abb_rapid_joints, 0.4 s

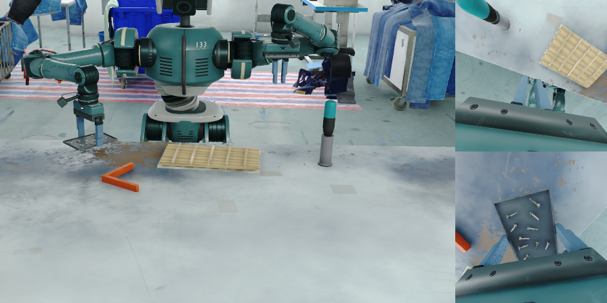R joints 80 65 -79 114 -93 94 96, 410 -294 56, 0 0 -100, -73 -68 0, 96. L joints 121 65 -91 108 -68 112 55, 379 315 257, 0 0 -100, 15 -99 0, 16. Torso joints 254. Base. Camera 2244 73 705, -94 4 -35, 3 100 3
T_ROB_R: MoveAbsJ [80.0,65.4,-79.0,114.0,-92.9,93.6,95.6], vmax, fine, tool0;
T_ROB_R: g_MoveTo 95.8;
T_ROB_L: MoveAbsJ [121.3,65.4,-90.5,107.6,-68.2,112.5,55.0], vmax, fine, tool0;
T_ROB_L: g_MoveTo 16.1;
Set_torso [253.8];
Set_base [0.0,0.0,0.0];

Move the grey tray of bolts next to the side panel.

T_ROB_R: MoveAbsJ [83.3,55.6,-82.4,116.4,-92.4,93.8,90.4], vmax, fine, tool0;
T_ROB_R: g_MoveTo 80.2;
T_ROB_L: MoveAbsJ [122.5,65.4,-91.7,107.4,-67.8,112.2,54.8], vmax, fine, tool0;
Set_torso [251.7];
